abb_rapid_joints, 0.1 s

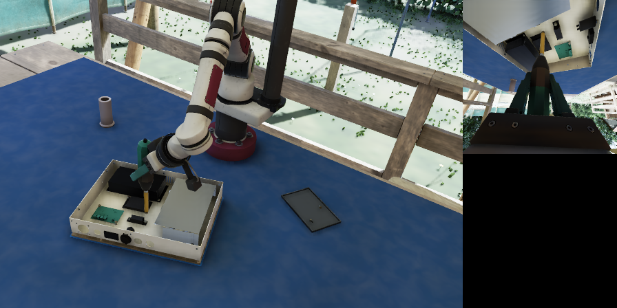R joints -21 43 89 -62 88 113, 401 3 139, -10 -65 -75, 99 -15 1, 34. Camera 969 546 768, -71 -39 -58, -54 84 9
MoveAbsJ [-20.7,43.0,89.4,-62.2,88.4,112.6], vmax, fine, tool0;
g_MoveTo 33.8;

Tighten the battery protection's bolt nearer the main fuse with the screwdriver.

MoveAbsJ [-20.5,43.2,89.7,-62.0,87.7,113.1], vmax, fine, tool0;
g_MoveTo 0.0;
